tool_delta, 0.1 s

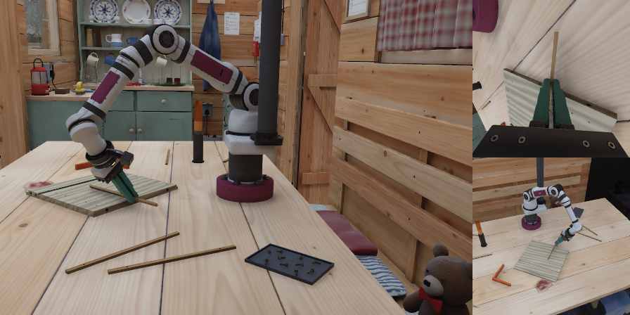R -267 356 1088, 33 82 48, -46 58 -67, 5. Camera 1149, 1 22 98, 100 -2 0

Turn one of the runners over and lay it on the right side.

R500502503514500500496
